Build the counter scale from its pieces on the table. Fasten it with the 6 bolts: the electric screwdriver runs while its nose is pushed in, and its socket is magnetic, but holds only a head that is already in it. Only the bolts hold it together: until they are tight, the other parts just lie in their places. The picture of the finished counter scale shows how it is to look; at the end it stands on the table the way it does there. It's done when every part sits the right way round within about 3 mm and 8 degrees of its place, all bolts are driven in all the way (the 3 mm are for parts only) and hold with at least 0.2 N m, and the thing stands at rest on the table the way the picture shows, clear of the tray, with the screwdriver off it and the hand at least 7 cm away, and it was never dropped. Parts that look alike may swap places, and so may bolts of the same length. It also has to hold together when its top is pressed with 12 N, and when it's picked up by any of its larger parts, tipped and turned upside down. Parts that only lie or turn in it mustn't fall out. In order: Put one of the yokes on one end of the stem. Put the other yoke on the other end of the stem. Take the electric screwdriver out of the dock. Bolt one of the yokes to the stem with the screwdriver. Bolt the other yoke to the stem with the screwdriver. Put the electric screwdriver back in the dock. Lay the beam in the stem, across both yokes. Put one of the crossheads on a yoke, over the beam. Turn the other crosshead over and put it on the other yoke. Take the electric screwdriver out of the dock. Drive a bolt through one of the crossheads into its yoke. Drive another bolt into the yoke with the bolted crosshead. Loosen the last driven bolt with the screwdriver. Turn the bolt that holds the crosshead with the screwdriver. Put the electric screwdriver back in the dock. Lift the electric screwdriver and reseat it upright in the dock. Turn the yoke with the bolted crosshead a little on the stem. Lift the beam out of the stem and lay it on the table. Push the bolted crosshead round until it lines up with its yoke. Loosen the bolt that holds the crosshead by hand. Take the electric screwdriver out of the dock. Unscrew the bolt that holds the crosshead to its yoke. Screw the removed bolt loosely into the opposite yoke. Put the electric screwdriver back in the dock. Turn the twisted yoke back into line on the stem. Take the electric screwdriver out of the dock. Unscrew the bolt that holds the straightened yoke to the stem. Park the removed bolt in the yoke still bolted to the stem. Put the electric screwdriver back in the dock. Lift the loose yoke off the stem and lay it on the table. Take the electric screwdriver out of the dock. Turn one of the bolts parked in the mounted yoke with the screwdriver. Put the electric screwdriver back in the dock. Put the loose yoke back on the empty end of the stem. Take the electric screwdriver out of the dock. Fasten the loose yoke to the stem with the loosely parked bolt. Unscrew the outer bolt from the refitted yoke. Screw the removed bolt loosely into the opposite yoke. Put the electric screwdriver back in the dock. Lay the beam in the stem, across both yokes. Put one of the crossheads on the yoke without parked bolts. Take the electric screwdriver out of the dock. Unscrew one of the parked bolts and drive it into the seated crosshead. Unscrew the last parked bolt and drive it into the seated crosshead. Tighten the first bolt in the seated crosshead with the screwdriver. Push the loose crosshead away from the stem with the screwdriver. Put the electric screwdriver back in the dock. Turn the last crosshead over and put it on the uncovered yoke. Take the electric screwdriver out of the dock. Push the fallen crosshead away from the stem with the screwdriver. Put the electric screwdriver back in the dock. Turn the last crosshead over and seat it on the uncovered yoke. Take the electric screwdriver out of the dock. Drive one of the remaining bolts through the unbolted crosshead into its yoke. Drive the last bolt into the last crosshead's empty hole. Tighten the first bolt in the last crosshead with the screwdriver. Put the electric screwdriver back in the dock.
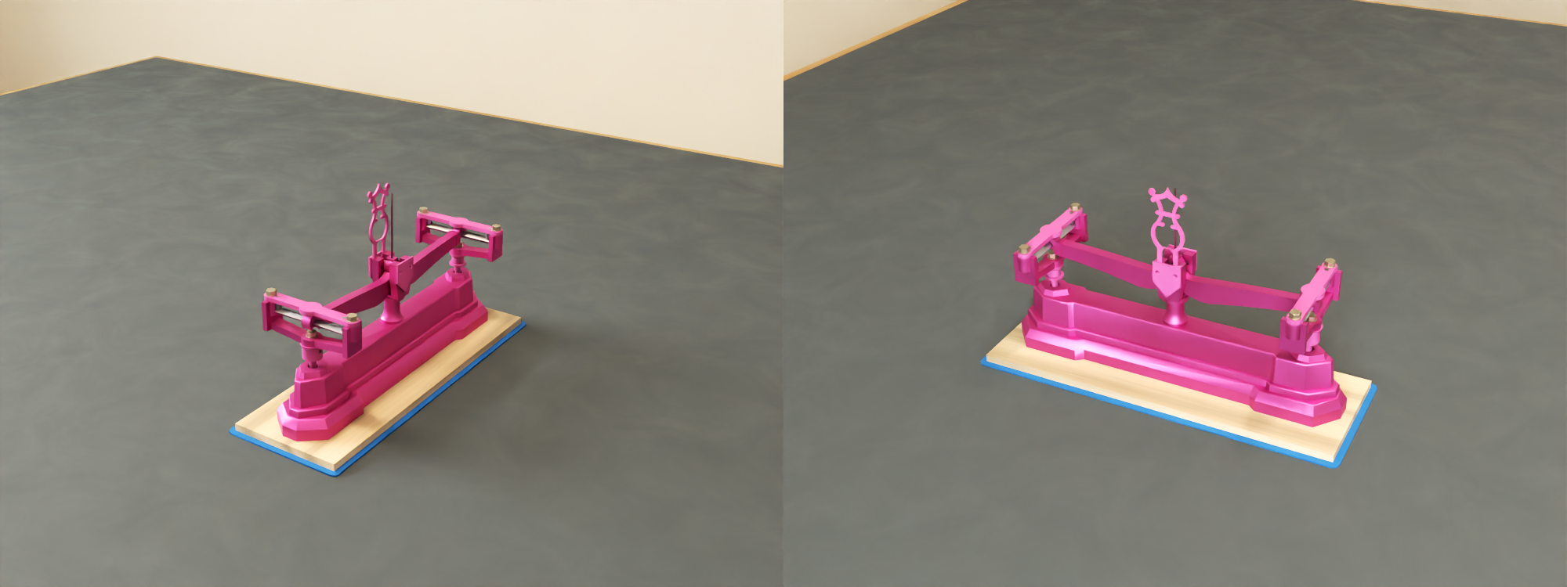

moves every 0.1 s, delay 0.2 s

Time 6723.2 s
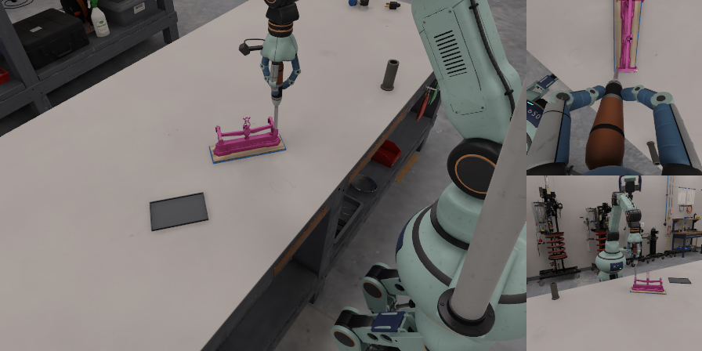C546 R507656476498600496525505597023t500477645i515510642m485509642e562555421

hold
Ri469488477
hold
hold
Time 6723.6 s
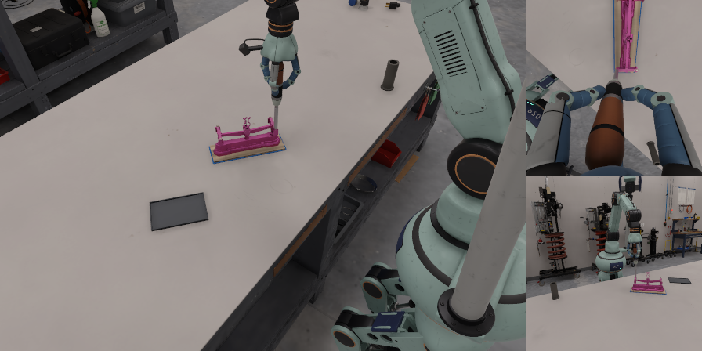C546 R507656476498600496525505597023t500477645i515510642m485509642e562555421

hold
hold
hold
hold
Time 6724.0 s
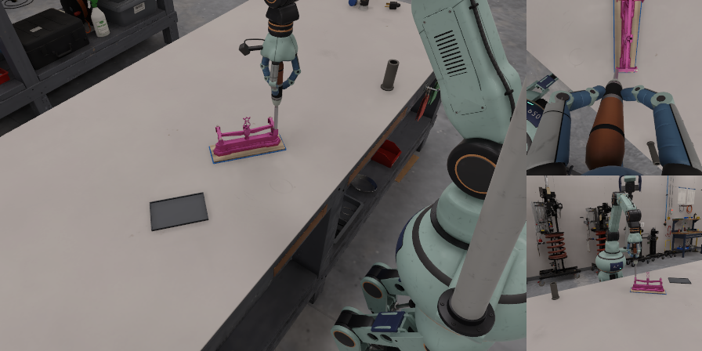C546 R507656476498600496525505597023t500477645i515510642m485509642e562555421

hold
hold
hold
hold
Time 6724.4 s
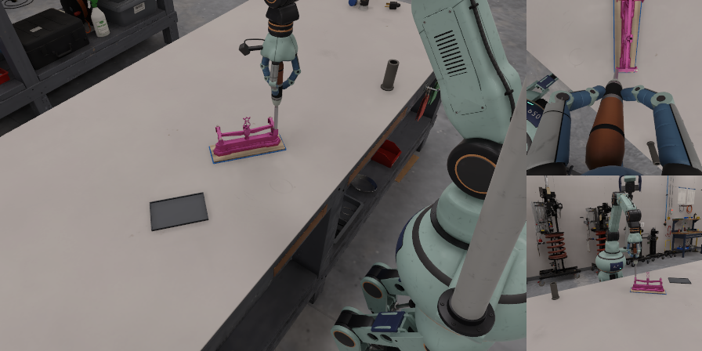C546 R507656476498600496525505597023t500477645i515510642m485509642e562555421

hold
hold
hold
hold
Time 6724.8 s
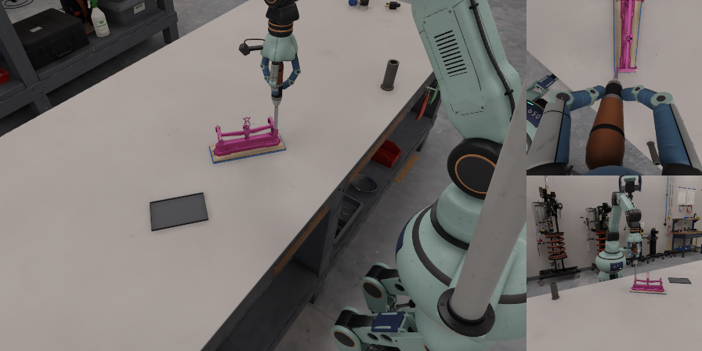C546 R507656476498600496525505597023t500477645i515510642m485509642e562555421

hold
hold
hold
hold
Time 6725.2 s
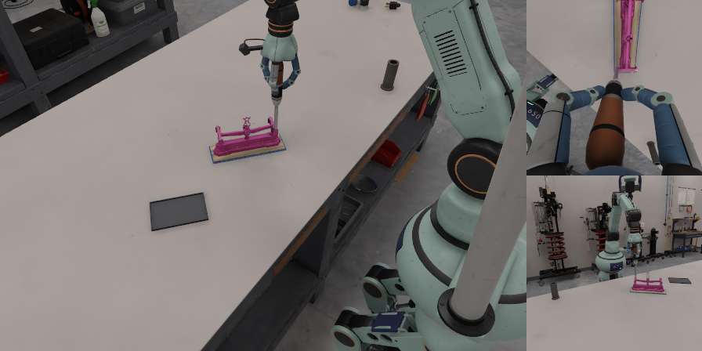C546 R507656476498600496525505597023t500477645i515510642m485509642e562555421

hold
hold
hold
hold
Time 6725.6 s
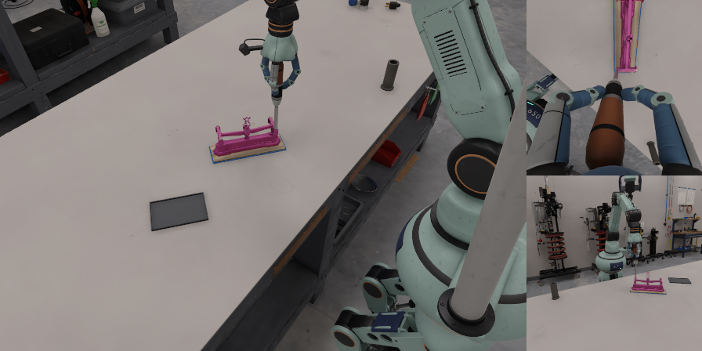C546 R507656476498600496525505597023t500477645i515510642m485509642e562555421

hold
hold
hold
hold
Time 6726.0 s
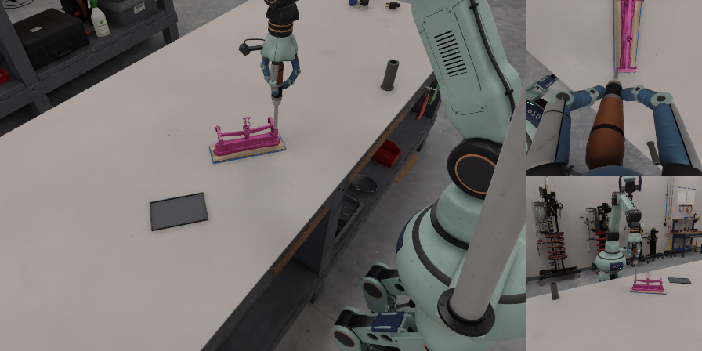C546 R507656476498600496525505597023t500477645i515510642m485509642e562555421

hold
hold
hold
hold
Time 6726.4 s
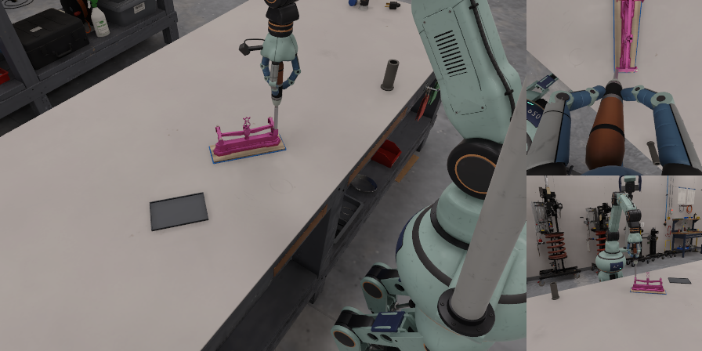C546 R507656476498600496525505597023t500477645i515510642m485509642e562555421

hold
hold
hold
hold
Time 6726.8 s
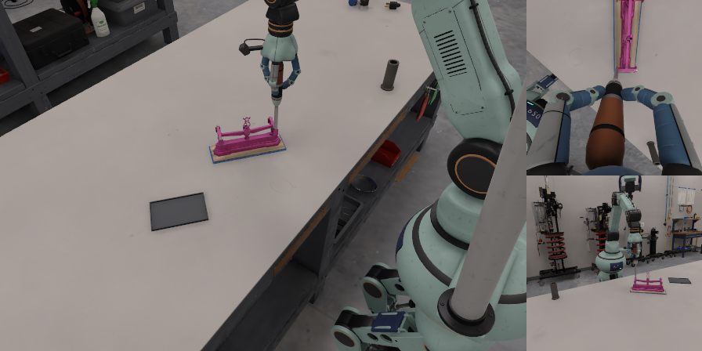C546 R507656476498600496525505597023t500477645i515510642m485509642e562555421

hold
hold
hold
hold
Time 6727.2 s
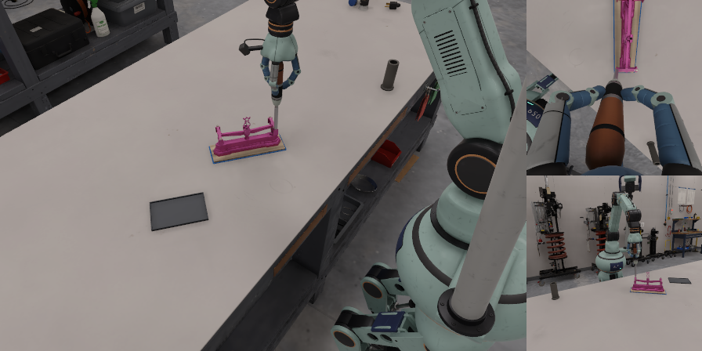C546 R507656476498600496525505597023t500477645i515510642m485509642e562555421

hold
hold
hold
hold
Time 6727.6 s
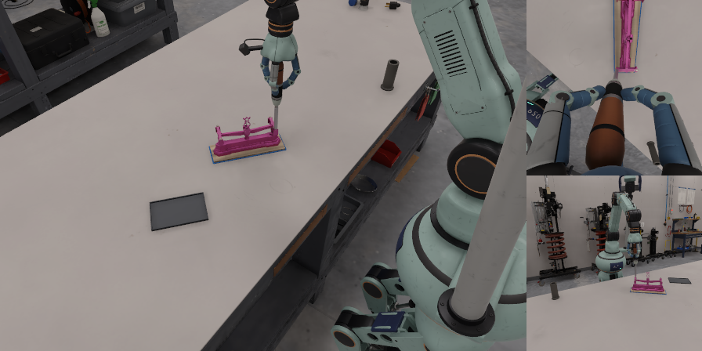C546 R507656476498600496525505597023t500477645i515510642m485509642e562555421

Ri470487477
hold
hold
hold
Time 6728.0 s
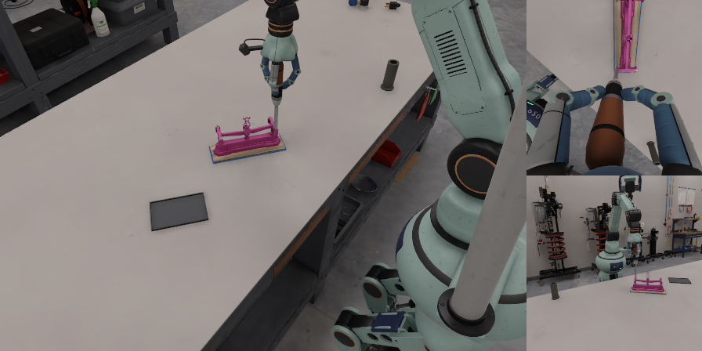C546 R507656476498600496525505597023t500477645i515510642m485509642e562555421

hold
hold
hold
Rt500519490
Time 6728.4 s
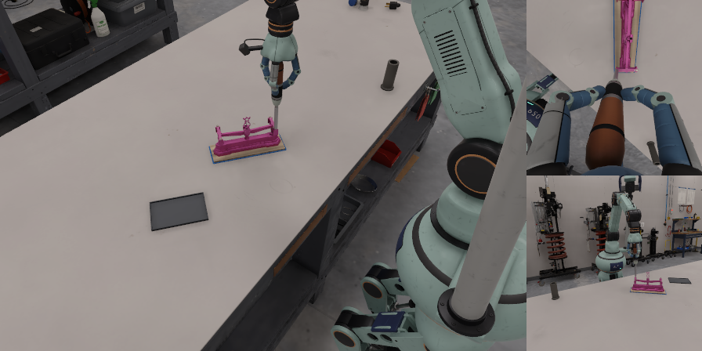C546 R507656476498600496525505597023t500477645i515510642m485509642e562555421

hold
hold
hold
hold
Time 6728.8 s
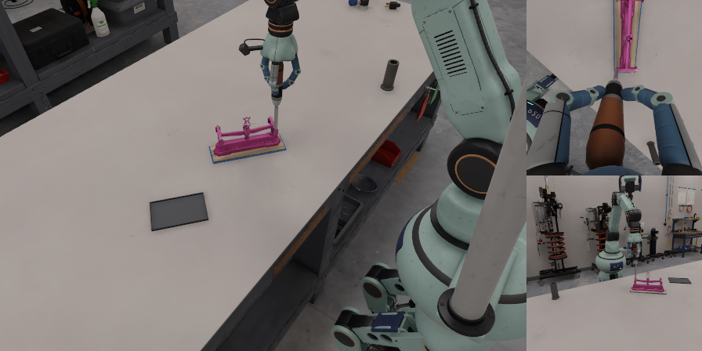C546 R507656476498600496525505597023t500477645i515510642m485509642e562555421

hold
hold
hold
hold
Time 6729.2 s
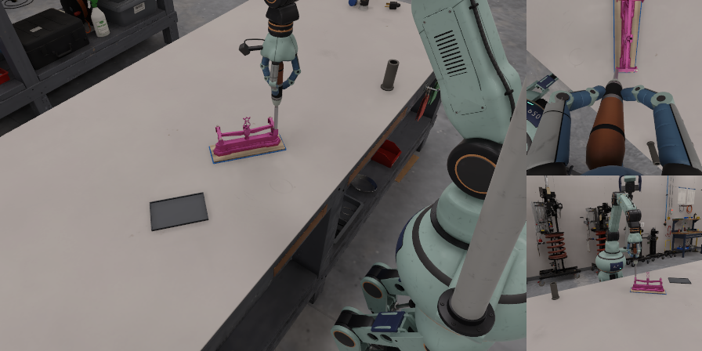C546 R507656476498600496525505597023t500477645i515510642m485509642e562555421

hold
Rm530490478
hold
hold
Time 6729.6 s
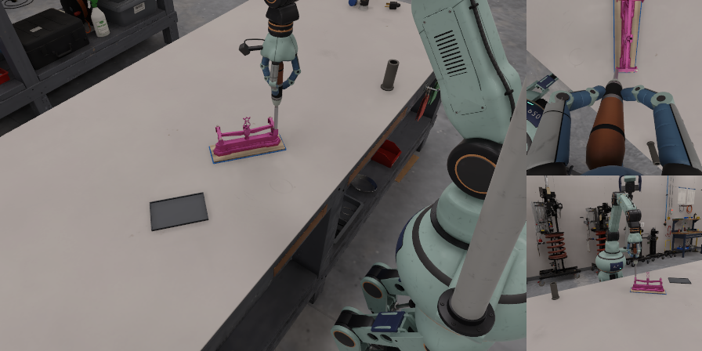C546 R507656476498600496525505597023t500477645i515510642m485509642e562555421

Ri469487477
hold
Rt500518491m530489479
hold
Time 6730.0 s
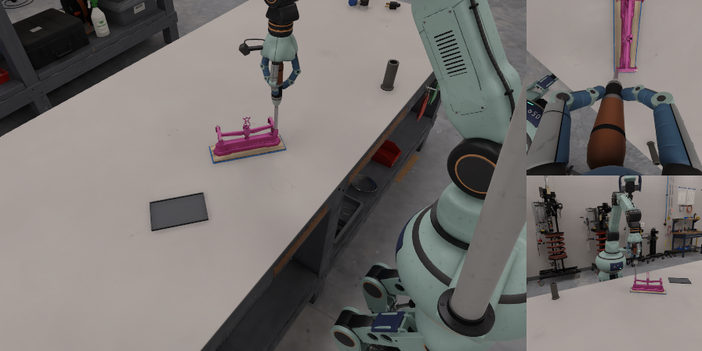C546 R507656476498600496525505597023t500478644i516510642m486510642e562555421

hold
hold
hold
hold
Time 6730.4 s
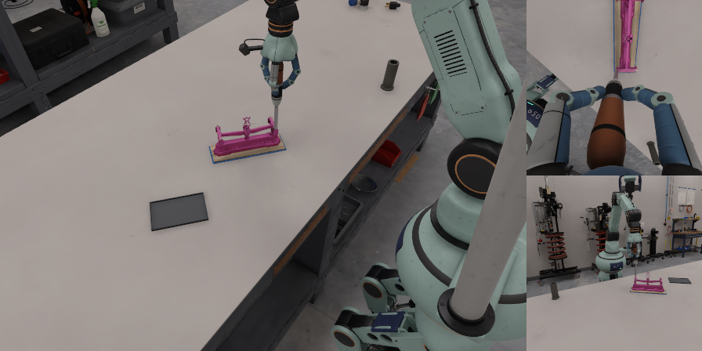C546 R507656476498600496525505597023t500478644i516510642m486510642e562555421

hold
hold
hold
hold
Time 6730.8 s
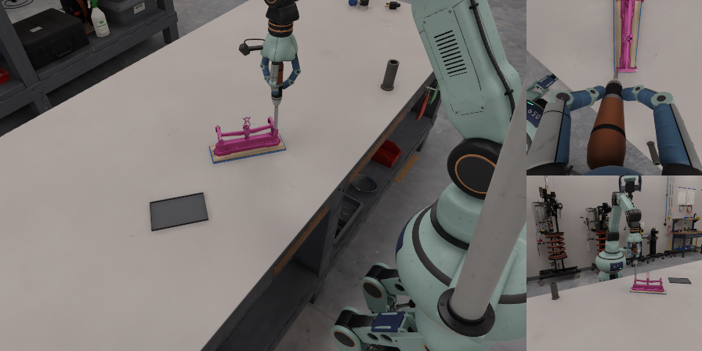C546 R507656476498600496525505597023t500478644i516510642m486510642e562555421

hold
hold
hold
Ri469488477
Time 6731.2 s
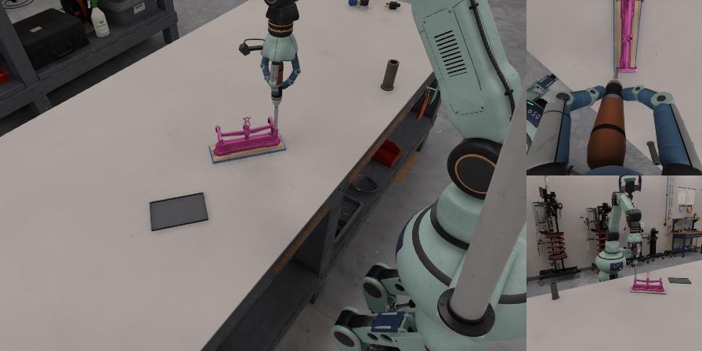C546 R507656476498600496525505597023t500478644i516510642m486510642e562555421

hold
hold
hold
hold
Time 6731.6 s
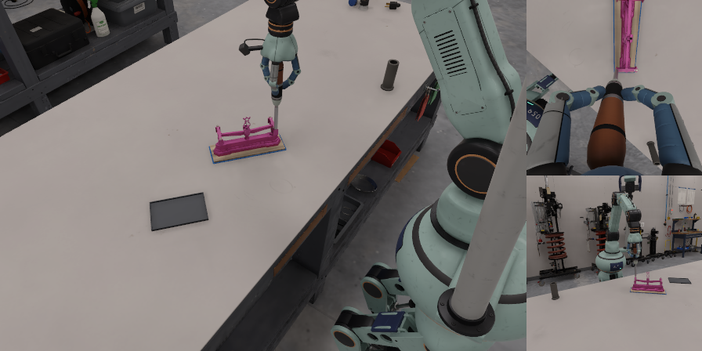C546 R507656476498600496525505597023t500478644i515510642m486510642e562555421

hold
hold
hold
hold
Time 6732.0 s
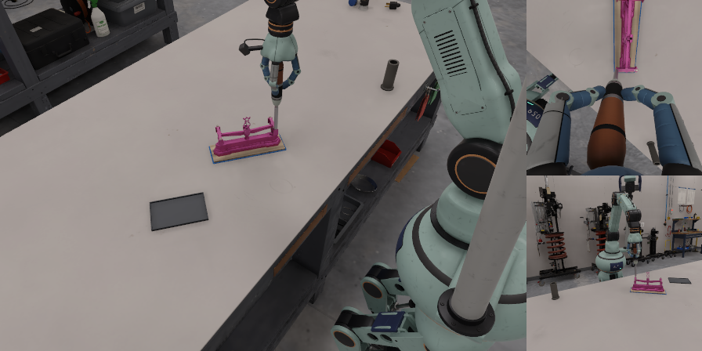C546 R507656476498600496525505597023t500478644i515510642m486510642e562555421

R500502500
R500505500
R500508500m530488479
R500509499
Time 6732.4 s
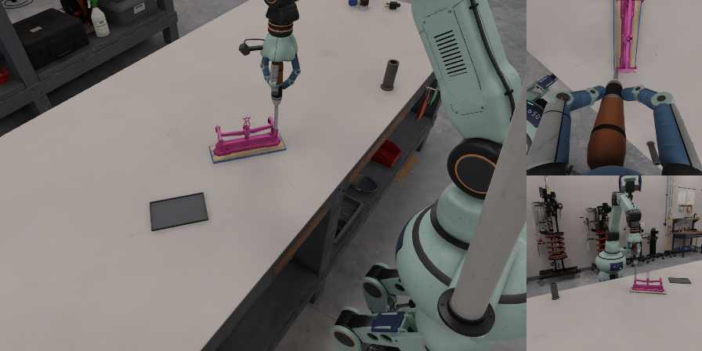C546 R507656476497600496525505597023t500478644i515510642m486510642e562555421

R501504499
R501497500
R500497500
Rm529488479
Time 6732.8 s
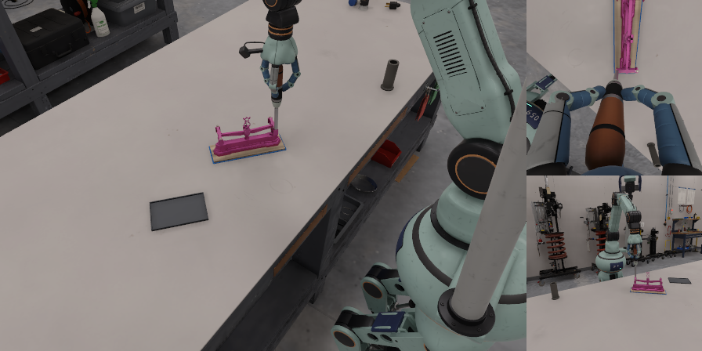C546 R507657476497600496525505597023t500478644i515510642m486510642e562555421

hold
hold
hold
hold
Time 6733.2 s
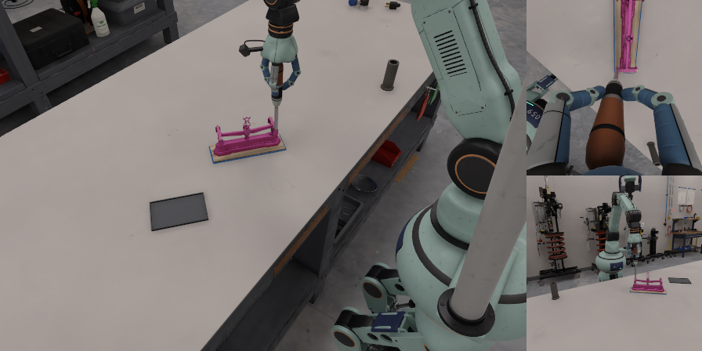C546 R507656476498600496525505597023t500478644i515510642m486510642e561555421

hold
hold
hold
hold
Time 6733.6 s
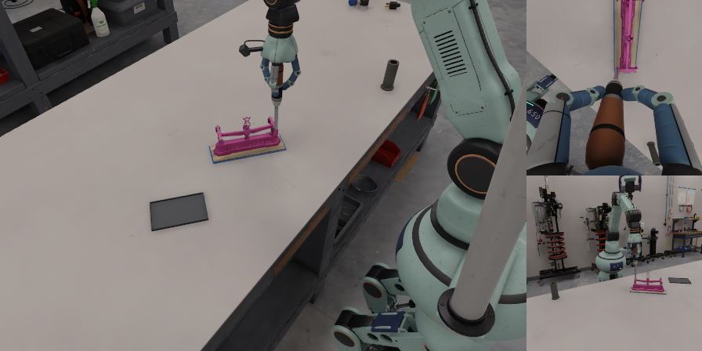C546 R507656476498600496525505597023t500478644i515510642m486510642e561555421

Ri469488478
hold
hold
hold
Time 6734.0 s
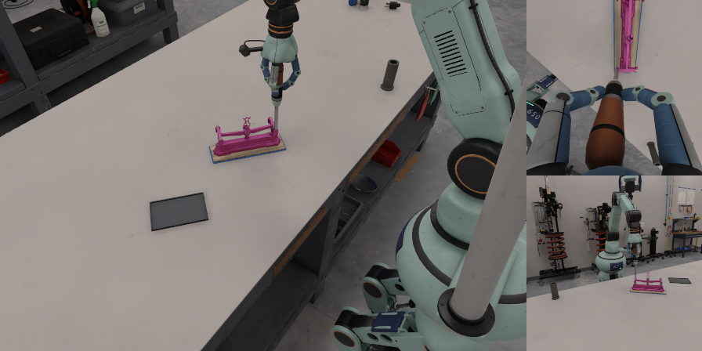C546 R507656476498600496525505597023t500478644i515510642m486510642e561555421

hold
hold
hold
hold
